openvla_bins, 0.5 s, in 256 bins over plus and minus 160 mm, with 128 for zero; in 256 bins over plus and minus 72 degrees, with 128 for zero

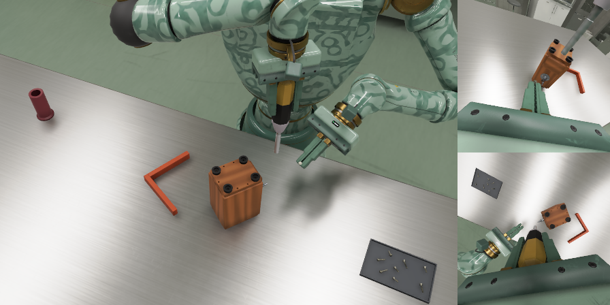R 103 -88 855, 3 72 69, -97 20 -16, 33. L 168 20 1019, -68 73 3, -67 -65 36, 2. Base. Camera 933, 0 -63 -78

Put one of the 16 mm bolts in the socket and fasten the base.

128 128 128 128 128 128 0 93 118 118 105 126 152 0 128 128 128
